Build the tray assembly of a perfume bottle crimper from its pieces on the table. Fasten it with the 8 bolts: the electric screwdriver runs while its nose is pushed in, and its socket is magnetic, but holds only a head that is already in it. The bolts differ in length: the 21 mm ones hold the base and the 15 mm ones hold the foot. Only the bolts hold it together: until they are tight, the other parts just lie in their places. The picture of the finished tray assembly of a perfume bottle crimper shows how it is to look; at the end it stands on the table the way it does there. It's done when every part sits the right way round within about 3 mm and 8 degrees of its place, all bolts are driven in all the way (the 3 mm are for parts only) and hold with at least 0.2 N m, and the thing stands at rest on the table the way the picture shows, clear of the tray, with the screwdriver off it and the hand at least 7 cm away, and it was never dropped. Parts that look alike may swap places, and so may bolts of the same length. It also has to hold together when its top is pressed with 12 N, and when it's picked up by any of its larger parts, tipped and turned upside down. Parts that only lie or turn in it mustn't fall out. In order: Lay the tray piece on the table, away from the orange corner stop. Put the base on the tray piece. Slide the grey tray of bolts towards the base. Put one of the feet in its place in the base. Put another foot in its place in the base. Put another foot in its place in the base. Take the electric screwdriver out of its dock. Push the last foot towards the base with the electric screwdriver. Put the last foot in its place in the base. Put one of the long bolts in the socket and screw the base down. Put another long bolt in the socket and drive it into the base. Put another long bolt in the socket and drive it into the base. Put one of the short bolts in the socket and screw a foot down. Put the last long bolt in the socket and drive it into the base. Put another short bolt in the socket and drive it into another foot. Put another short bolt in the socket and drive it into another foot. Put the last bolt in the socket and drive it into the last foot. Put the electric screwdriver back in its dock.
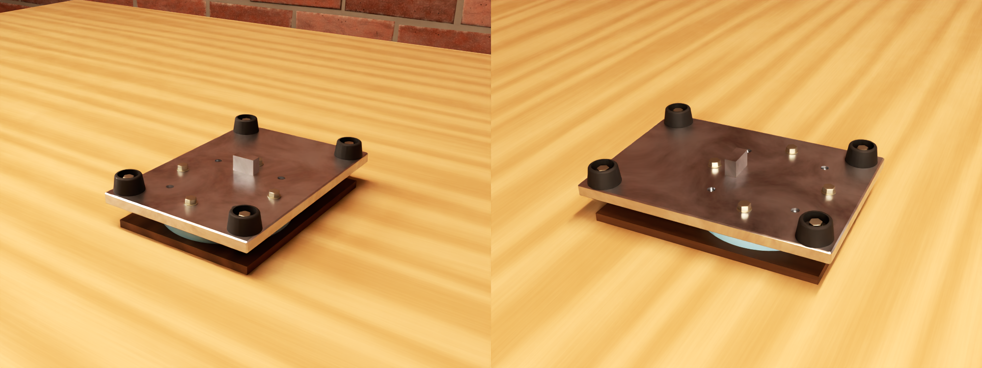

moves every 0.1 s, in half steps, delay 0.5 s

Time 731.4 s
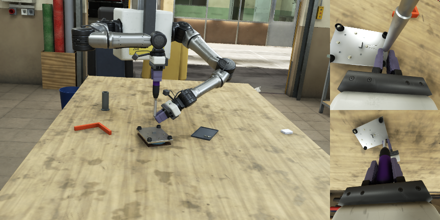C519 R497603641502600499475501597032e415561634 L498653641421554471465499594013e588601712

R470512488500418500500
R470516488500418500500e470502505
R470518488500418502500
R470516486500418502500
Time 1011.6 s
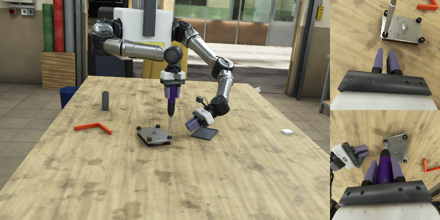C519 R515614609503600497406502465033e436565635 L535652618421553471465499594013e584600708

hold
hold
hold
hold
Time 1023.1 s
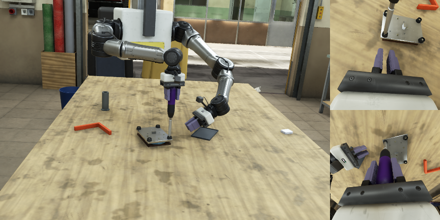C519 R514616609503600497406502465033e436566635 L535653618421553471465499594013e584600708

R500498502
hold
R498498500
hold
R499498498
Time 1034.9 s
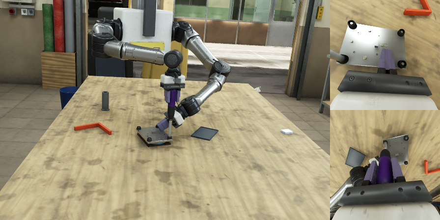C519 R515618609503600497406502465033e436567636 L502659630420553471465499594000e581604708

hold
R500508502
hold
hold
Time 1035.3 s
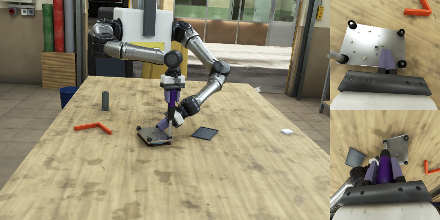C519 R515618609503600497406502465033e436567636 L502659630420553471465499594000e581604708

hold
hold
hold
hold
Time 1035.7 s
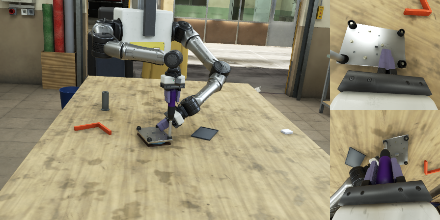C519 R515618609503600497406502465033e436567636 L502659630420553471465499594000e581604708

hold
hold
hold
hold
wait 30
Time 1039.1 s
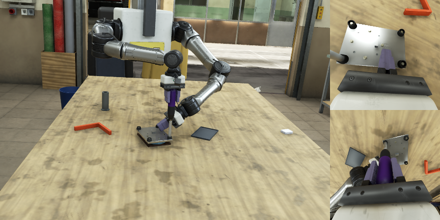C519 R515618609503600497406502465033e436567636 L502659630420553471465499594000e581604708

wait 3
R500506502
R500502500
R498496500
R498494500
R500494500 L500502500
R500492500
R500488498
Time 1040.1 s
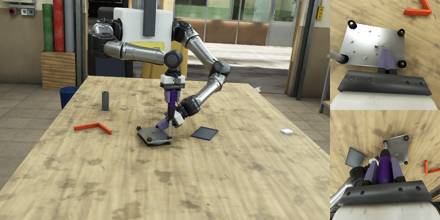C519 R515618609503600497406502465033e436567636 L502659630420553471465499594000e581604708

R500482498
R500474500
R500458500
R500440498
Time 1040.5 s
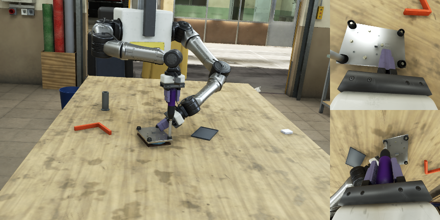C519 R515618609503600497406502465033e436567636 L502659630420553471465499594000e581604708

R500430498 L500494500
R500432500 L502482500
R500450500 L505464503
R500470500 L517452508
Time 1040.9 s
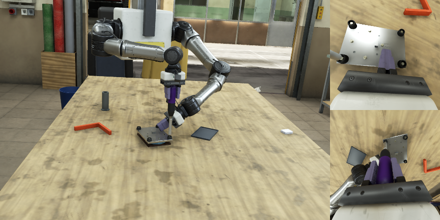C519 R515612609503600497406502465033e436564635 L502659630420553471465499594000e581604708

R500486500 L535446517e547454512
L550448525
L550452525
L540462522
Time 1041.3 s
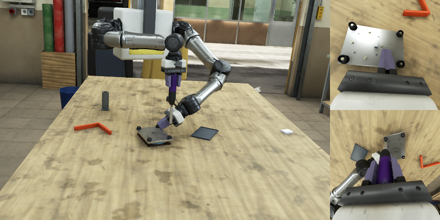C519 R515599609503600497406502465033e436557635 L503656631420553471465499594000e583602708

L527474515
L517484508
L508492502
hold
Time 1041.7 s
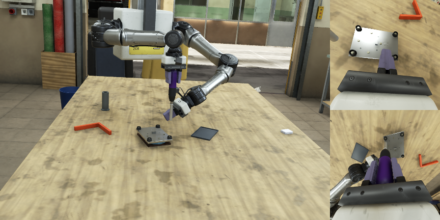C519 R515597609503600497406502465033e436557635 L512645635421553471465499594000e593593712

hold
hold
hold
hold
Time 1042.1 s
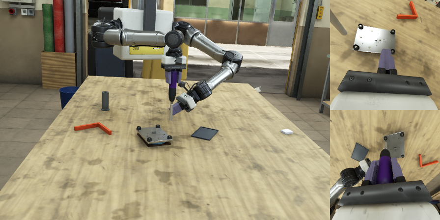C519 R515597609503600497406502465033e436557635 L516641638420553471465499594000e597590715

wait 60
B498496502
B495488506
B492479510
B489470514
B486462517
B482456521
B478450524
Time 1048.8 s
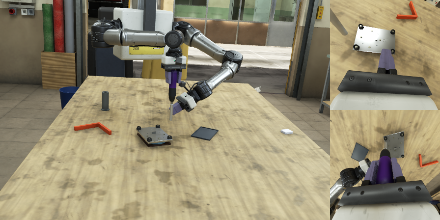C519 R515597609503600497406502465033e434557635 L516641638421553471465499594000e595590716

B476445527
B473441529
B470439530
B468437531
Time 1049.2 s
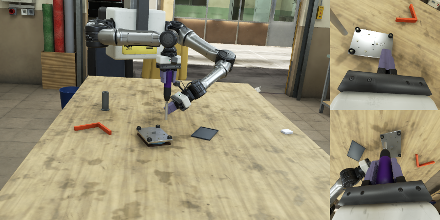C519 R506597611503600497408502461033e425557633 L506641639422553467461499592000e581590722

B466437531
B465439531
B465441530
B465444529
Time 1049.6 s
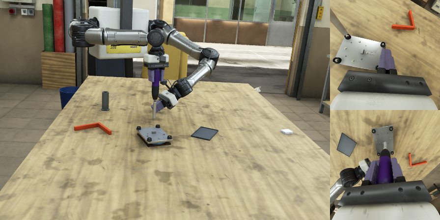C519 R492597614504600497412502453033e408557630 L490641642425553461453499588000e557590731

B466449527
B468455525
B471461522
B475467518
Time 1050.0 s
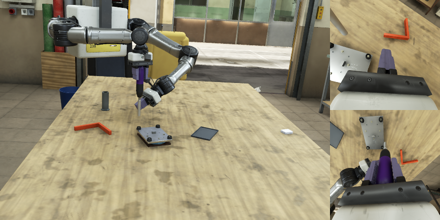C519 R475598619504600498416502446033e390557627 L470641647429553454445499584000e529590742

B480473515
B485481511
B490488507
hold
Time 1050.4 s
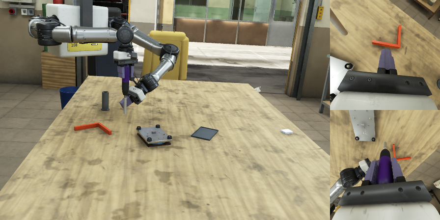C519 R460598625504600498421502439033e376557626 L452641652432553449439499579000e505590751

hold
hold
hold
hold
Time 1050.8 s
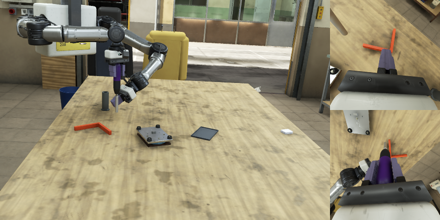C519 R452598628504600498423502436033e369557626 L443641655435553446436499577000e494590755

hold
hold
hold
hold
